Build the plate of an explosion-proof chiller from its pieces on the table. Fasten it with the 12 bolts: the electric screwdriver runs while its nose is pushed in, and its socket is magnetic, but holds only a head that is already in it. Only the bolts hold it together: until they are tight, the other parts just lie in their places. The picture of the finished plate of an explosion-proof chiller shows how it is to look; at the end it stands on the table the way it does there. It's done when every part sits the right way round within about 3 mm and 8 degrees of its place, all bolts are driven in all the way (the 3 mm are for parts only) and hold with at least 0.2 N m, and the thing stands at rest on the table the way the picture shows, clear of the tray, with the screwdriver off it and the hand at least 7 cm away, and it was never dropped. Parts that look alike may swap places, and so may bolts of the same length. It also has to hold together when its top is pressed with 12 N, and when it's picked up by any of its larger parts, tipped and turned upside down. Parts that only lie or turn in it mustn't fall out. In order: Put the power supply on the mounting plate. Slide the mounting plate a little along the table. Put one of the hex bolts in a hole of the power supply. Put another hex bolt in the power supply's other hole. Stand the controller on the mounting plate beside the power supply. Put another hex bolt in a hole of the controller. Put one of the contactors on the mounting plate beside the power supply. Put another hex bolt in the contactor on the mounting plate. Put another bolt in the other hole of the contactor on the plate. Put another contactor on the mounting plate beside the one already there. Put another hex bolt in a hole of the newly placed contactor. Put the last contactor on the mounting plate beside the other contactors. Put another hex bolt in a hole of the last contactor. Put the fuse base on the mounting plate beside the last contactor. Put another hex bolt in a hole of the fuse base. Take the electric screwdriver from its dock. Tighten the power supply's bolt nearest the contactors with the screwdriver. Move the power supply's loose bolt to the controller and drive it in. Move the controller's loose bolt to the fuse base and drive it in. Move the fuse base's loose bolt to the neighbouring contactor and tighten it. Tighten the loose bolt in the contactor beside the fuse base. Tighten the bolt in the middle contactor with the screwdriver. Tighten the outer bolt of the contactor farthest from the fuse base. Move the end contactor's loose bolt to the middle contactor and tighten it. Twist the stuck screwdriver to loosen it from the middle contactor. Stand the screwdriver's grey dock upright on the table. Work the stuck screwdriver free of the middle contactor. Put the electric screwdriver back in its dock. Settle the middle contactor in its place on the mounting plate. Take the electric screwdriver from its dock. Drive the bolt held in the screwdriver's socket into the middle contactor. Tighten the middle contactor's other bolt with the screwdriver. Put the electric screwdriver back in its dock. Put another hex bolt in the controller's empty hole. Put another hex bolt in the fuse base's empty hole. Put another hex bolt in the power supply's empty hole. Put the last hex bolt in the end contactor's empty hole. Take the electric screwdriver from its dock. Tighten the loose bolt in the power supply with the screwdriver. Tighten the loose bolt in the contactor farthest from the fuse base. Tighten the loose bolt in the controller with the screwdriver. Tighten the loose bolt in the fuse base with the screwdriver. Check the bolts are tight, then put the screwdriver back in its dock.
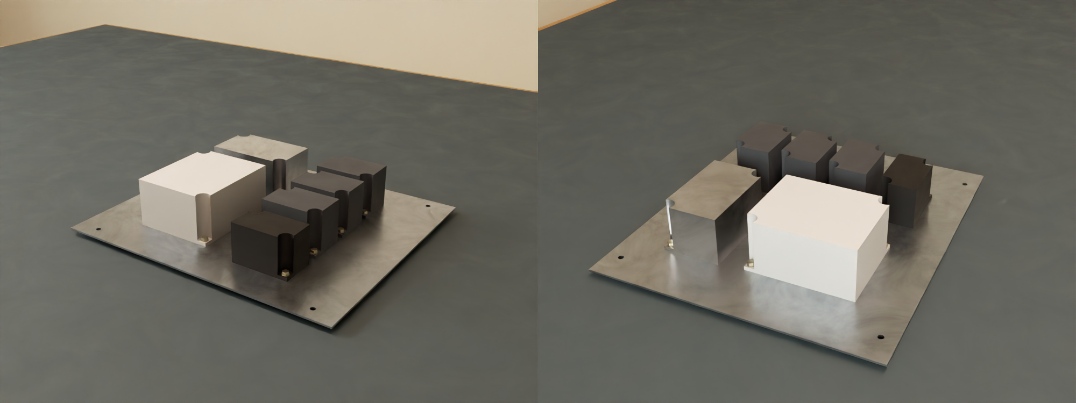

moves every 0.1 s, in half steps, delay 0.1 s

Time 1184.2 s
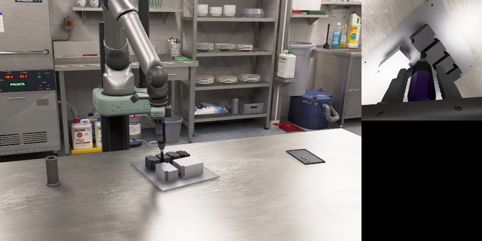C517 R484617575506599512502488599045e437493610

hold
hold
hold
hold
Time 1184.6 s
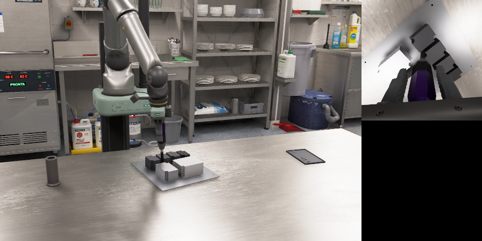C517 R484617575506599512502488599045e437493610

hold
hold
hold
hold
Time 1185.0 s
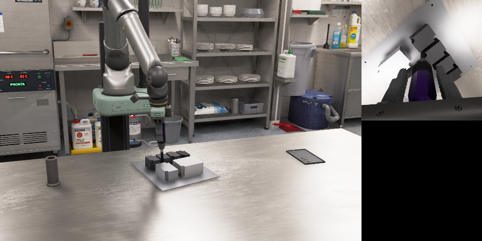C517 R484617575506599512502488599045e437493610

hold
hold
hold
hold
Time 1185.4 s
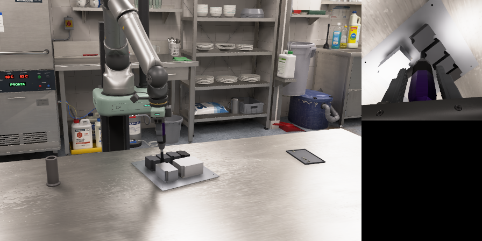C517 R484617575506599512502488599045e437493610

hold
hold
hold
hold
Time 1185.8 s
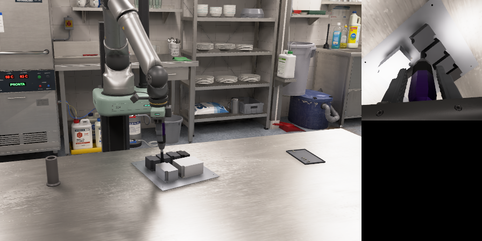C517 R484617575506599512502488599045e437493610

R501500502501502502500
R501500502500506503500
R503500500501508504500
R504500502501508504500
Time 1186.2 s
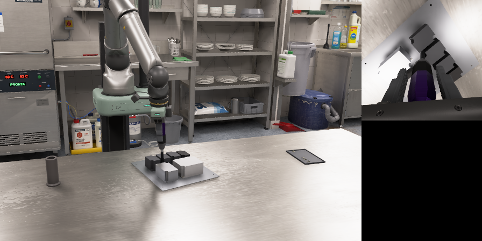C517 R484617575505599512505488599045e438493610

hold
hold
R500500500
hold
